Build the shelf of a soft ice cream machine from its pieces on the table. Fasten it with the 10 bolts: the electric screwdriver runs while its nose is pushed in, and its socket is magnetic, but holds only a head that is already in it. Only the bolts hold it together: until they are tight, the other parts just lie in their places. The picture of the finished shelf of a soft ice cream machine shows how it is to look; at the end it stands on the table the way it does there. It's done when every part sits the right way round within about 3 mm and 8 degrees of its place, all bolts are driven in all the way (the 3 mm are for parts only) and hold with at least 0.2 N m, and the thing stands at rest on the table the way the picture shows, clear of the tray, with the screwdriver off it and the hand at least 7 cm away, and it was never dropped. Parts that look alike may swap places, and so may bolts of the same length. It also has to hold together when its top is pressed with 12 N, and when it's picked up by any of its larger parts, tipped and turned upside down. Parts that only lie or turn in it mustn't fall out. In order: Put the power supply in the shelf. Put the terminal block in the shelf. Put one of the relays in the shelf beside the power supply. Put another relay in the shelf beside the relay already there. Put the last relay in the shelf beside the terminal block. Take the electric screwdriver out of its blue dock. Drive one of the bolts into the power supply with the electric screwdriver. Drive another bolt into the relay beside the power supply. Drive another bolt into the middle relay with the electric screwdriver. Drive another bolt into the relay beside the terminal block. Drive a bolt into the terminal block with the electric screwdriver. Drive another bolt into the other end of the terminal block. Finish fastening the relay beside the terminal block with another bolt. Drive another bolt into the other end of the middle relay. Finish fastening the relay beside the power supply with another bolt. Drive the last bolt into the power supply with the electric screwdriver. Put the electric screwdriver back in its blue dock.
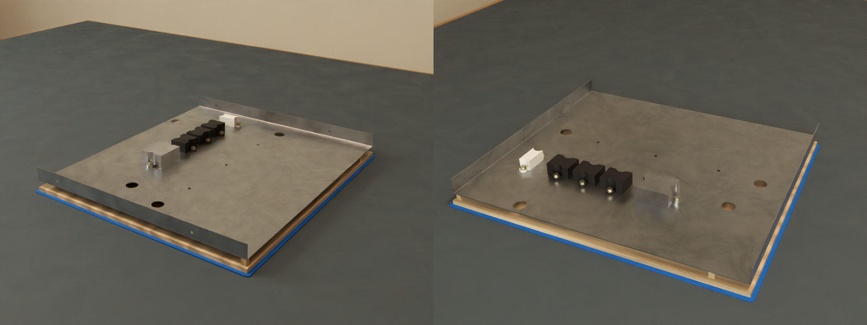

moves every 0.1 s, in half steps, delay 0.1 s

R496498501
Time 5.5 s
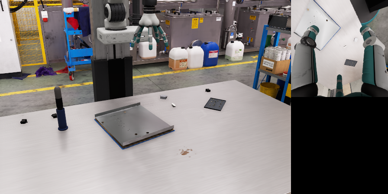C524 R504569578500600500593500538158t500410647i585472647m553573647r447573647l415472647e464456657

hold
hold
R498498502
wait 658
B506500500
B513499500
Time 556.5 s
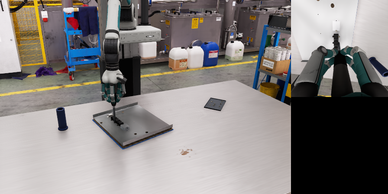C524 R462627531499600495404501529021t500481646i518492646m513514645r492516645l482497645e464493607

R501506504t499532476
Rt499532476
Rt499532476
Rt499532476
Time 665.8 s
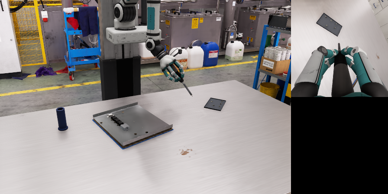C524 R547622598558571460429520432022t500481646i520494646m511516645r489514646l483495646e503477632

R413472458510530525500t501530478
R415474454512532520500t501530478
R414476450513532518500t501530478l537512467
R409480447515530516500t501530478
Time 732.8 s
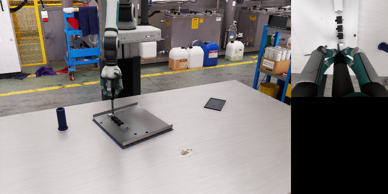C524 R457628550498600490409502541023t500480646i519495646m511516647r489516646l481494646e462483614

Rr509488492l515504492
hold
R499526504
Ri484504491
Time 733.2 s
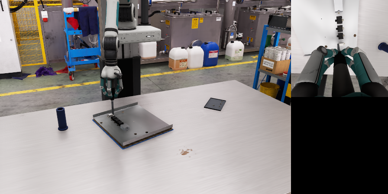C524 R457628550498600490409502541023t500480646i519495647m511516647r489516646l481494646e462483614

Rm490486491
hold
hold
R499526506
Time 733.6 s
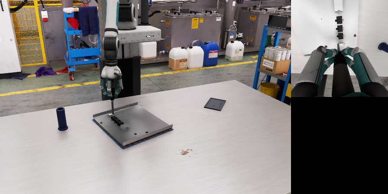C524 R457628550498600491409502541023t500480646i520495646m511516647r489516646l481494646e462483614

hold
hold
hold
hold
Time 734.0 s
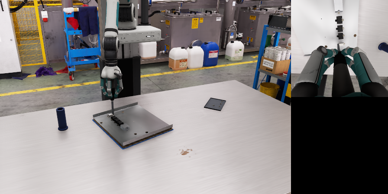C524 R457628550498600490409502541023t500480646i520495646m511516647r489516646l481494646e462483614

R499526504
hold
hold
R499526506
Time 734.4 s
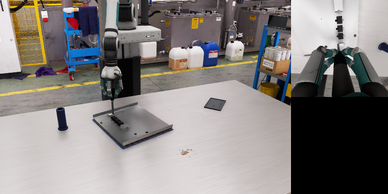C524 R457628550498600490409502541023t500480646i520495646m511516647r489516646l481494646e462483614

hold
hold
R499526504
hold
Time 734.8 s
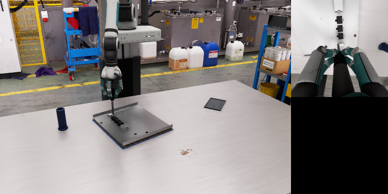C524 R457629550498600490409502541023t500480646i520495646m511516647r489516646l481494646e462483614

hold
Rl515502493
Rm487488491
Rt500512495
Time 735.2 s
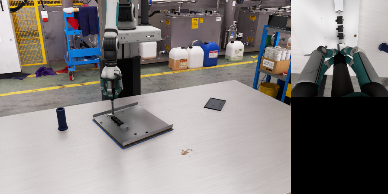C524 R457629550499600491409503541023t500479646i519493646m512514647r491517646l481496646e462483614

Rt500514493i481507489m487484489r509484490l518503490
Rt500524486i469511478m479474477r517474479l531507479
R501524504t500533476i458515462m473465461r523465464l542510464
R501520504t500533475i458515461m472465460r523465463l542510463
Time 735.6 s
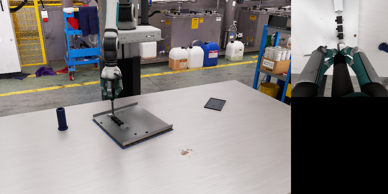C524 R457629550498600490409503541023t500480647i519493646m512514646r491516646l481496646e462483614

R499514504
R499506504
R499496504
R499484506
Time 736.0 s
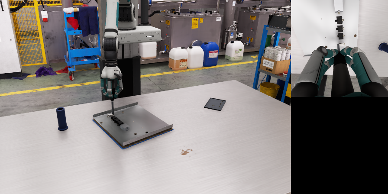C524 R458629550498600491409502541022t500480646i518493646m512514646r491516645l481497645e462483614

R499476508
R499464508
R499454504
R498462502
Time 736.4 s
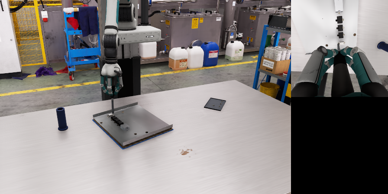C524 R458623551498600491409502541022t500480646i518493646m512514646r492517645l481497645e463478619

R500474500
R500486500
Rl542508463
hold
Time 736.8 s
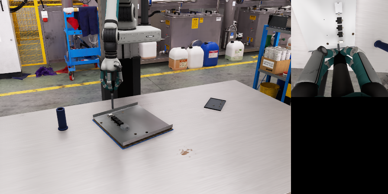C524 R458618551498600491409502541022t500480646i518493646m512514646r492517645l481497645e463477620

hold
hold
hold
hold
hold
hold
hold
Rr522464463
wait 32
R494498499
R486502492
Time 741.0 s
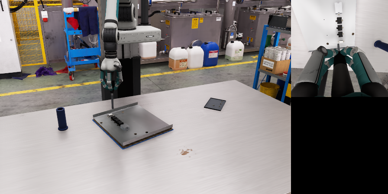C524 R458618551498600491409502541022t500480646i518493646m512514646r491516645l481497645e463477620

R477506484
R472510481498500498500
R473516483
R477522486
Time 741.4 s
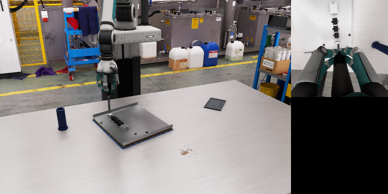C524 R452621547499600490409503541022t500480646i518493646m512514646r491516645l481497645e460480617

R486522492
R496520499
R500514502
R503510504
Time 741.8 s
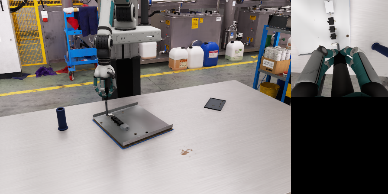C524 R450626545499600490409503541022t500480646i518493646m512514646r491516645l481497645e458484614

R503508504
R501508504
R501512504
R501514504
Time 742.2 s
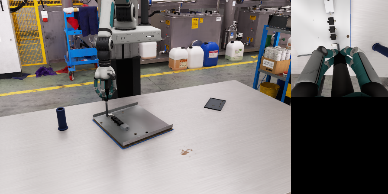C524 R450628545499599490409503541022t500480646i518493646m512514646r491516645l481497645e459485613

R501514504
hold
Rl542509463
hold
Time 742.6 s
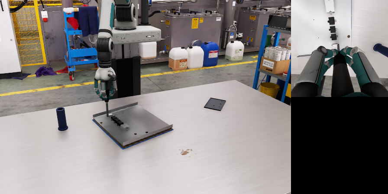C524 R451629546499600490409503541022t500480646i518492646m513513646r493517645l481498645e459486613

R500500502498502500500r520464464l541506464
R500490502i459518461r519463464l541504465
R500476502l541506464
R499464504
